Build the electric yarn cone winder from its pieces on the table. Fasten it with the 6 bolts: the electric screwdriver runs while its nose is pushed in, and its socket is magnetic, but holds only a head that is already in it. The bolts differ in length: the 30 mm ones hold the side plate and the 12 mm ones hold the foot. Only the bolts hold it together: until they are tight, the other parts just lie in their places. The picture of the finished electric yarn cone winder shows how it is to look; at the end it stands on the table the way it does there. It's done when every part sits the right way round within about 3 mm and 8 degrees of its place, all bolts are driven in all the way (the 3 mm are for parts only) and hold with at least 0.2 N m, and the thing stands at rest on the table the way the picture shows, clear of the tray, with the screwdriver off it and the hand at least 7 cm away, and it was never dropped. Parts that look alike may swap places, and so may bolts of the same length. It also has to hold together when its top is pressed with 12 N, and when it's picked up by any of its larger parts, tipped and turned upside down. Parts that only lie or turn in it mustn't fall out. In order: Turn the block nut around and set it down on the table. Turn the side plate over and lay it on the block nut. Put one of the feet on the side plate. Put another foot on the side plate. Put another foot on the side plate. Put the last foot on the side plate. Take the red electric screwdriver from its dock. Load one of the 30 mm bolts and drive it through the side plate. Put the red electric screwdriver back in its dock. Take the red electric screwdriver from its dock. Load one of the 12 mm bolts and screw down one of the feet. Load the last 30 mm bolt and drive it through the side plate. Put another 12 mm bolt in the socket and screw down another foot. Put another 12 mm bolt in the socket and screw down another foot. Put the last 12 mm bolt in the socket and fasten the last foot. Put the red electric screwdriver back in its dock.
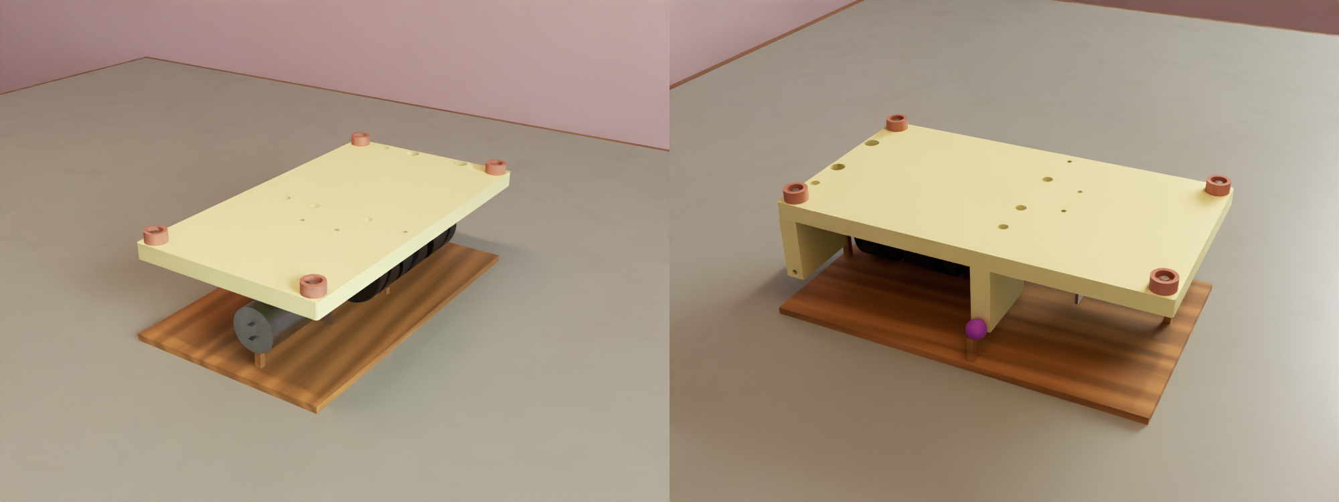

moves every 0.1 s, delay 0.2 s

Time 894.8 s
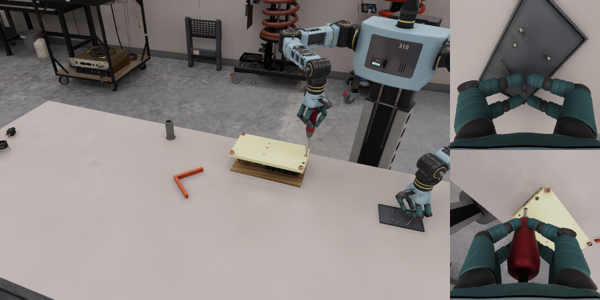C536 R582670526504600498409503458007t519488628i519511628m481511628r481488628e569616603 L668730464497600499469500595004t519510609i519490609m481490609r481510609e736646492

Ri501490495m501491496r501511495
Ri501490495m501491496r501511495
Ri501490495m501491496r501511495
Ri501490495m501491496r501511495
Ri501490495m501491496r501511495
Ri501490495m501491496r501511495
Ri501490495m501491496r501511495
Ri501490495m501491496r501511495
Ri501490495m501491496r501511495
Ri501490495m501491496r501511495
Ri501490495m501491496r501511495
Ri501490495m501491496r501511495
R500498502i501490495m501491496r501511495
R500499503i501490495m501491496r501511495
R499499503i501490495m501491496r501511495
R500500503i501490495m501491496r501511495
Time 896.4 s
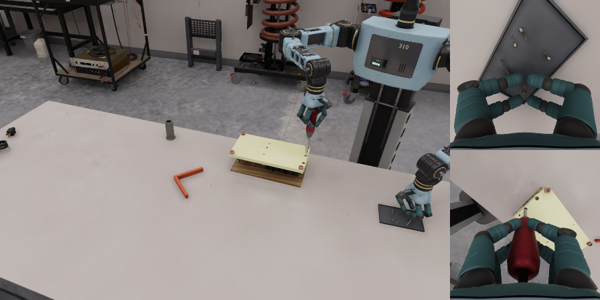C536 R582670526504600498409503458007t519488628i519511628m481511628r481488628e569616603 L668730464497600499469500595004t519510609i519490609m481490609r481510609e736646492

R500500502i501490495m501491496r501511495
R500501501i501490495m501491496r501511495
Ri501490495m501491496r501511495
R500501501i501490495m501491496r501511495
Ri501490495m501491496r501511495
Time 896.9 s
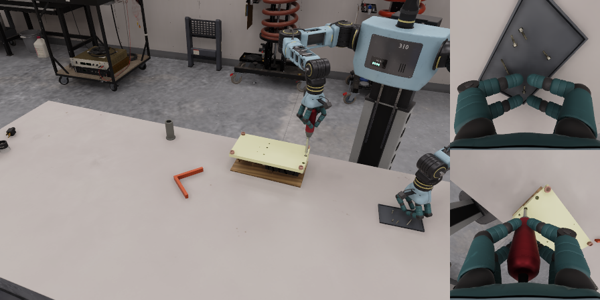C536 R582670526504600498409503458007t519488628i519511628m481511628r481488628e568616603 L668730464497600499469500595004t519510609i519490609m481490609r481510609e736646492

Ri501490495m501491496r501511495
Ri501490495m501491496r501511495
Ri501490495m501491496r501511495
Ri501490495m501491496r501511495
Ri501490495m501491496r501511495
Ri501490495m501491496r501511495
Ri501490495m501491496r501511495
Ri501490495m501491496r501511495
Ri501490495m501491496r501511495
Ri501490495m501491496r501511495
Ri501490495m501491496r501511495
Ri501490495m501491496r501511495
R501498501i501490495m501491496r501511495
R501496501i501490495m501491496r501511495
Ri501490495m501491496r501511495
Ri501490495m501491496r501511495
Ri501490495m501491496r501511495
Ri501490495m501491496r501511495
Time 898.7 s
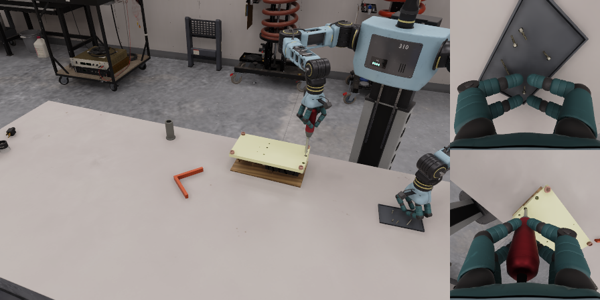C536 R582670526504600498409503458007t519488628i519511627m481511628r481488628e569616603 L668730464497600499469500595004t519510609i519490609m481490609r481510609e736646492

Ri501490495m501491496r501511495
R500498501i501490495m501491496r501511495
Ri501490495m501491496r501511495
Ri501490495m501491496r501511495
Ri501490495m501491496r501511495
Ri501490496m501491497r501511496
Ri501490496m501491497r501511496
Ri501490496m501491496r501511495
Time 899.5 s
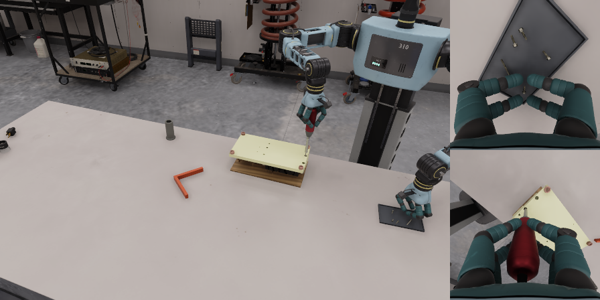C536 R582669526504600498409503458007t519488628i519511627m481511628r481488628e569616603 L668730464497600499469500595004t519510609i519490609m481490609r481510609e736646492

Ri501490496m501491496r501511495
Ri501490495m501491495r501511495
Ri501490495m501491496r501511495
Ri501490495m501491496r501511495
Ri501490496m501491496r501511495
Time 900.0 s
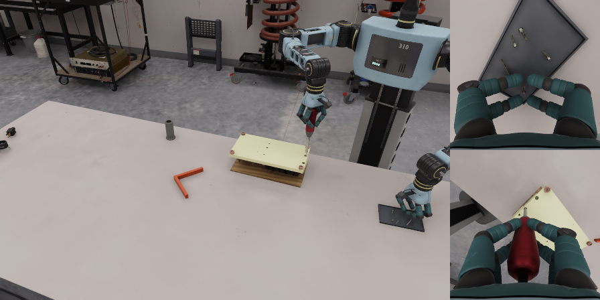C536 R582669526504600498409503458007t519488628i519511628m481511628r481488628e569616603 L668730464497600499469500595004t519510609i519490609m481490609r481510609e736646492

Ri501490496m501491496r501511495
Ri501490496m501491496r501511495
Ri501490495m501491496r501511495
Ri501490495m501491496r501511495
Ri501490495m501491496r501511495
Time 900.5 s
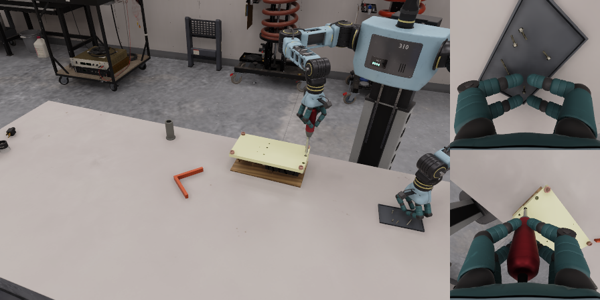C536 R582669526504600498409503458007t519488628i519511628m481511628r481488628e569616603 L668730464497600499469500595004t519510609i519490609m481490609r481510609e736646492

Ri501490495m501491496r501511495
Ri501490496m501491496r501511495
Ri501490496m501491496r501511495
Ri501490496m501491496r501511495
Ri501490495m501491496r501511495
Ri501490495m501491496r501511495
Ri501490495m501491496r501511495
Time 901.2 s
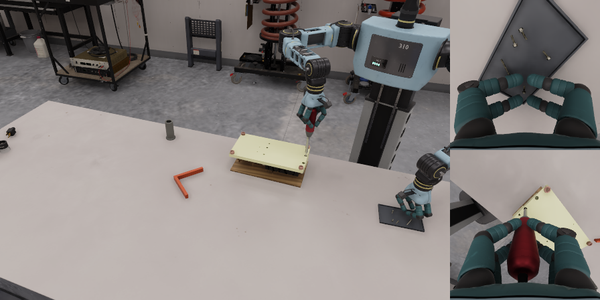C536 R582669526504600498409503458007t519488628i519511628m481511628r481488628e569616603 L668730464497600499469500595004t519510609i519490609m481490609r481510609e736646492

Ri501490495m501491496r501511495
Ri501490495m501491496r501511495
Ri501490495m501491496r501511495
Ri501490495m501491496r501512495
Ri501490495m501491496r501512495
Ri501490495m501491496r501512495
Ri501490496m501491496r501512495
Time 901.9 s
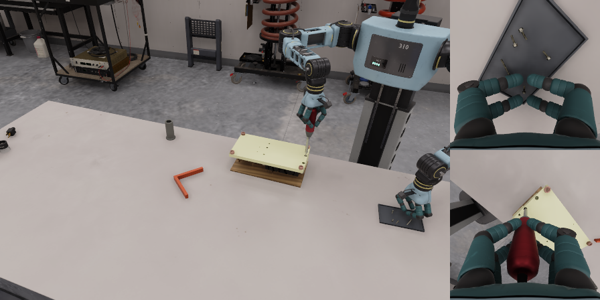C536 R582669526504600498409503458007t519487628i519510628m481511628r481488628e569616603 L668730464497600499469500595004t519510609i519490609m481490609r481510609e736646492

Ri501490496m501491496r501512495
Ri501490496m501491496r501512495
Ri501490495m501491496r501511495
Ri501490495m501491496r501511495
Ri501490495m501491496r501511495
Ri501490495m501491496r501512494
Ri501490495m501491496r501512494
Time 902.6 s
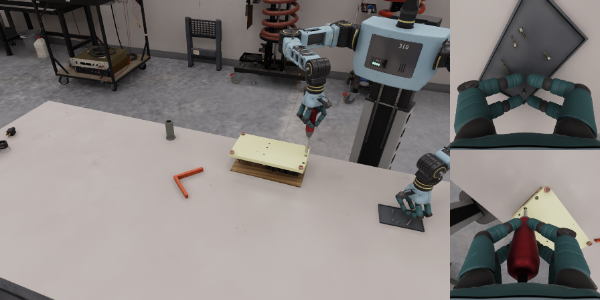C536 R582669526504600498409503458007t519487628i519510628m481511628r481488629e569616603 L668730464497600499469500595004t519510609i519490609m481490609r481510609e736646492

Ri501490495m501491496r501512494
Ri501490495m501491496r501511495
Ri501490495m501491496r501511495
Ri501490495m501491496r501511495
Rt500505498i501490495m501491496r501511495
Ri501490495m501491496r501511495
R501500501i501490495m501491496r501511495
R500501501i501490495m501491496r501512495
R500501502i501490495m501491496r501512495
R500501502i501490495m501491496r501512494
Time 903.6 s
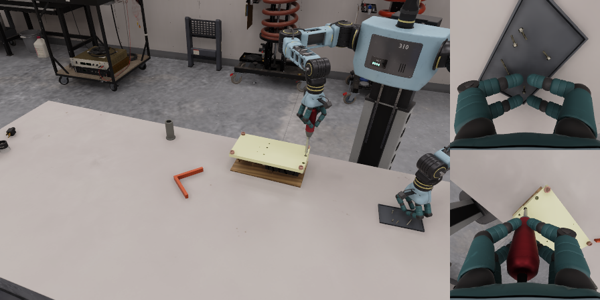C536 R582670526504600498409503458007t519488628i519511628m481511628r481488628e569616603 L668730464497600499469500595004t519510609i519490609m481490609r481510609e736646492

R500501502i501490495m501491496r501512494
Ri501490495m501491496r501512494
R500502501i501490496m501491496r501512495
Ri501490496m501491496r501511495
Ri501491496m501491496r501511495
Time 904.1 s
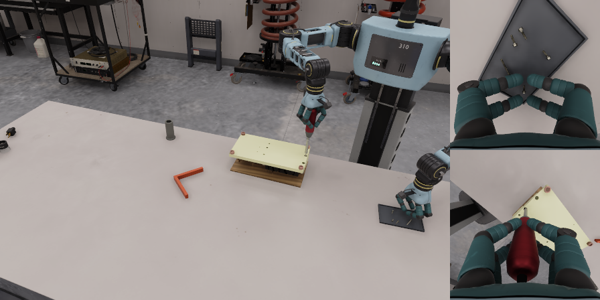C536 R582670526504600498409503458006t519488628i519510627m481511628r481488628e569617603 L668730464497600499469500595004t519510609i519490609m481490609r481510609e736646492

Ri501490496m501491496r501512495
Ri501490496m501491496r501512495
Ri501490496m501491496r501512495
Ri501490496m501491496r501512495
Ri501490496m501491496r501512495
Ri501490495m501491496r501512494
Ri501490495m501491496r501512494
Rt499507497i501486493m501487493r501516492
Rt499508496i501485492m501486492r501517491
Ri501485492m501486492r501517491
R501500501i501485492m501486493r501517491
Rt499508497i501485493m501486494r501517492
R500499501i501485493m501486494r501517492
R498498502i501485493m501486494r501517492
R498499502i501485493m501486493r501517491
R500498502i501485493m501486493r501517492
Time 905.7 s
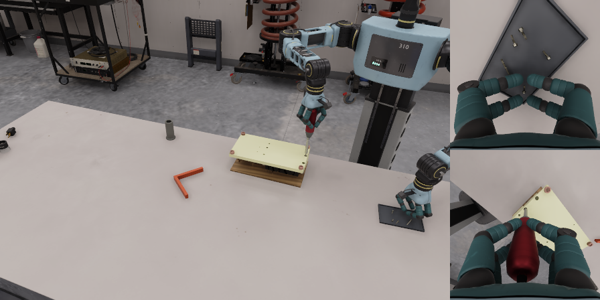C536 R582670526504600498409503458006t519488628i519510627m481510628r481488628e569617603 L668730464497600499469500595004t519510609i519490609m481490609r481510609e736646492

R502498503i501485493m501486493r501517492
R502499502i501485492m501486493r501517491
R502500502i501485492m501486493r501517491
R501501501i501485492m501486493r501517491
R501502501i501485493m501486493r501517491
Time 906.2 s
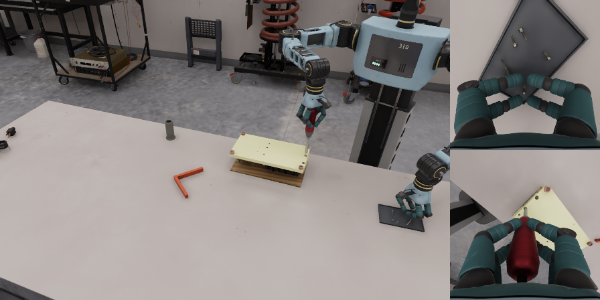C536 R582670526504600498409503458006t519488628i519510627m481510628r481488628e568617603 L668730464497600499469500595004t519510609i519490609m481490609r481510609e736646492

Ri501485493m501486493r501517491
R499502501i501485493m501486493r501517491
R499501502i501485493m501486493r501517491 L500500501
R501499501i501485493m501486493r501517491
Ri501485493m501486493r501517491
Ri501485493m501486493r501517491
R501499499i501485493m501486493r501517491
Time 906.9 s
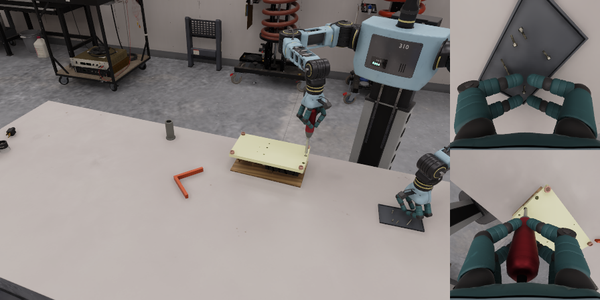C536 R582670526504600498409503458006t519488628i519510627m481510628r481488628e568617603 L668730464497600499469500595004t519510609i519490609m481490609r481510609e736646492

Ri501485493m501486493r501517491
R500498500i501485492m501486493r501517491
R499498500i501485492m501486493r501517491
R499499501i501485492m501486493r501517491
R500500501i501485492m501486493r501517491
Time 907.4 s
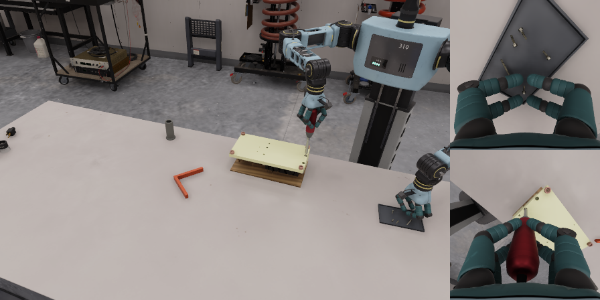C536 R582670526504600498409503458006t519488628i519510627m481510628r481488628e569617602 L668730464497600499469500595004t519510609i519490609m481490609r481510609e736646492

R500501502i501485492m501486493r501517491
Ri501485492m501486493r501517491
R500502501i501485492m501486493r501517491
R501502501i501485493m501486493r501517491
R500501501i501485493m501486493r501517491
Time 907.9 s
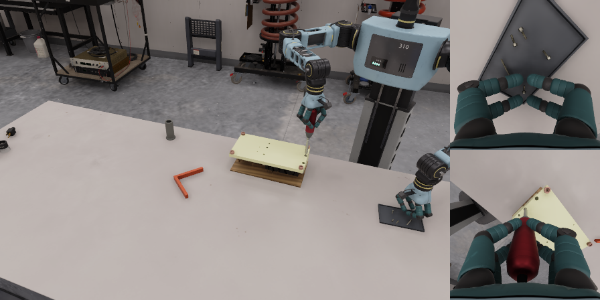C536 R582670526504600498409503458006t519488628i519510627m481510628r481489628e569617603 L668730464497600499469500595004t519510609i519490609m481490609r481510609e736646492

R499499501i501485493m501486493r501517492
Ri501485493m501486493r501517492
R500501501i501485492m501486493r501517491
Ri501485492m501486493r501517491
R500502501i501485492m501486493r501517491
R500503501i501485492m501486493r501517491
Ri501485493m501486493r501517492
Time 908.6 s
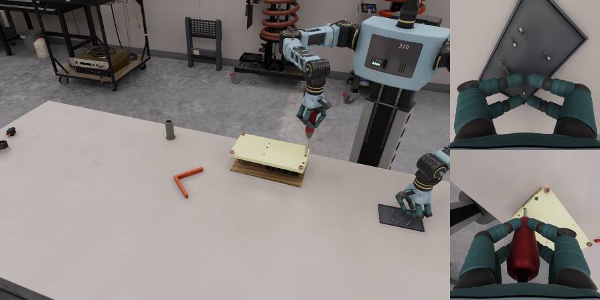C536 R582670526504600498409503458006t519488628i519510627m481510628r481489628e569617602 L668730464497600499469500595004t519510609i519490609m481490609r481510609e736646492

R499501502i501485493m501486493r501517492
R499500502i501485493m501486493r501517492
Ri501485493m501486493r501517492
R500501502i501485492m501486493r501517491
Ri501485492m501486493r501517491
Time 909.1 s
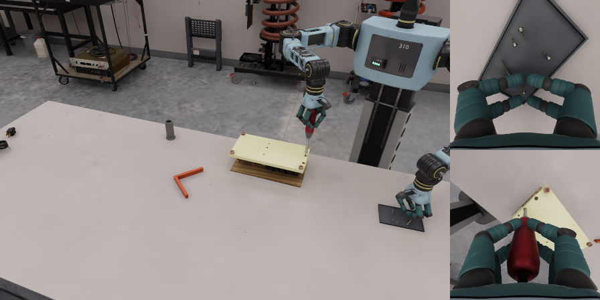C536 R582670526504600498409503458006t519488628i519510627m481510628r481489628e569617603 L668730464497600499469500595004t519510609i519490609m481490609r481510609e736646492

Ri501485492m501486493r501517491
Ri501485493m501486493r501517492
R499500503i501485493m501486493r501517492
Ri501485493m501486493r501517492
Ri501485492m501486493r501517491
R500501501i501485493m501486493r501517491
R501502501i501485493m501486493r501517491
Ri501485493m501486493r501517491
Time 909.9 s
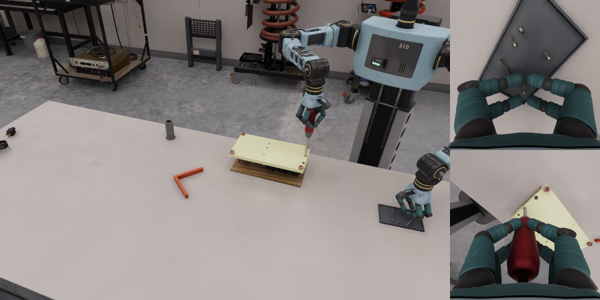C536 R581670526504600498409503458006t519488628i519510627m481510628r481488628e568617603 L668730464497600499469500595004t519510609i519490609m481490609r481510609e736646492

R501501502i501485493m501486493r501517491
R501500503i501485493m501486493r501517491
Ri501485493m501486493r501517491
R500501502i501485493m501486493r501517491
Ri501485493m501486493r501517491
R500502501i501485493m501486493r501517491
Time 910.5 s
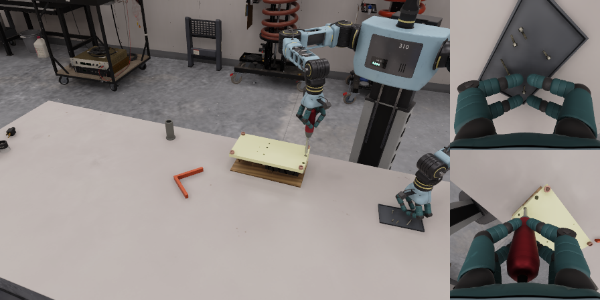C536 R582670526504600498409503458006t519488628i519510627m481510628r481489628e568617603 L668730464497600499469500595004t519510609i519490609m481490609r481510609e736646492

Ri501485493m501486493r501517491
R502501502i501485493m501486493r501517491
R502500502i501485493m502486493r501517491
R501500502i501485493m502486493r501517491
R500501501i501485493m502486493r501517491
Ri501485493m502486493r501517491
R500502501i502485493m502486493r501517491
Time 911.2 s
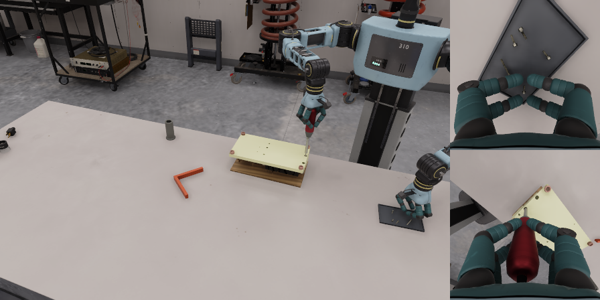C536 R582670526504600497409503458006t519488628i519510627m481510628r481489628e568617603 L668730464497600499469500595004t519510609i519490609m481490609r481510609e736646492

R501501502i502485493m502486493r502517491
R503500501i502485493m502486493r502517491
R501500501i502485493m502486493r502517491
R500501501i502485493m502486493r502517491
Ri502485493m502486493r502517491
Ri502485493m502486493r502517491
R500502502i502485493m502486493r502517491
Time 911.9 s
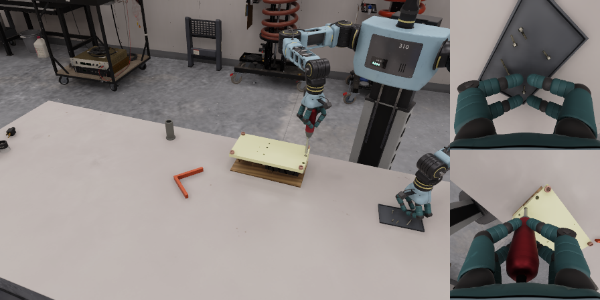C536 R582670526504600498409503458006t519488628i519510627m481510628r481489628e568617603 L668730464497600499469500595004t519510609i519490609m481490609r481510609e736646492

R501501501i502485493m502486493r502517491
R503500500i502485493m502486493r502517491
R501500501i502485493m502486493r502517491
Ri502485493m502486493r502517491
R499501502i502485493m502486493r502517491
Ri502485493m502486493r502517491
R500502501i502485493m502486493r502517491
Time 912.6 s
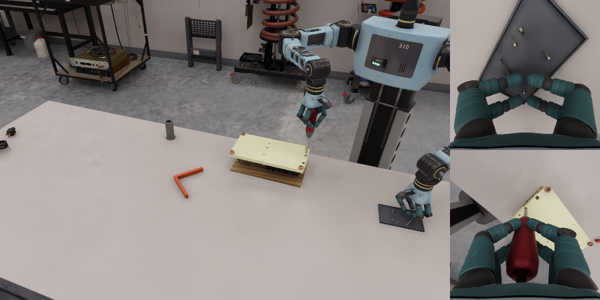C536 R582670526504600498409503458006t519488628i519510627m481510628r481489628e568617603 L668730464497600499469500595004t519510609i519490609m481490609r481510609e736646492

Ri502485493m502486493r502517491
R502501499i502485493m502486493r502517491
Ri502485493m502486493r502517491
R501500501i502485493m502486493r502517491
R500501502i502485493m502486493r502517491
Ri502485493m502486493r502517491
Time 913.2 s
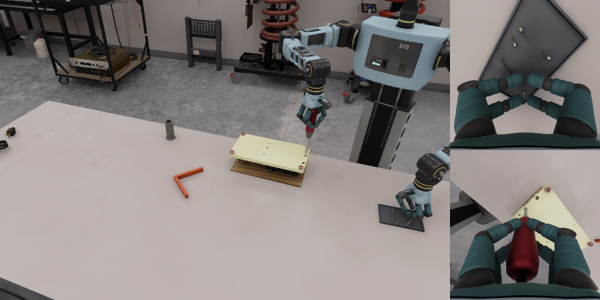C536 R582670526504600498409503458006t519488628i519510627m481510628r481489628e569617603 L668730464497600499469500595004t519510609i519490609m481490609r481510609e736646492

Ri502485493m502486493r502517491
Ri502485493m502486493r502517491
R501501500i502485493m502486493r502517491
R501500498i502485493m502486493r502517491
Ri502485493m502486493r502517491
R501499499i502485493m502486493r502517491
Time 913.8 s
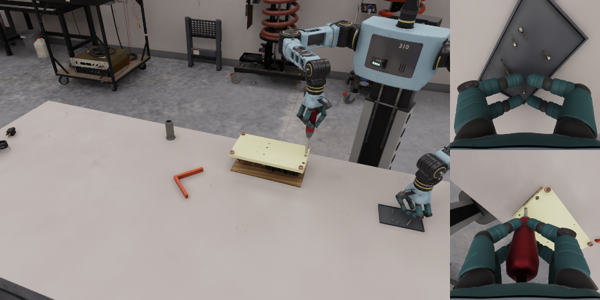C536 R582670526504600498409503458006t519488628i519510627m481510628r481489628e569617603 L668730464497600499469500595004t519510609i519490609m481490609r481510609e736646492

R500498499i502485492m502486493r502517491
R499499500i502485492m502486493r502517491
R499498500i502485492m502486493r502517491
R499498501i502485492m502486493r502517491
R499499501i502485492m502486493r502517491
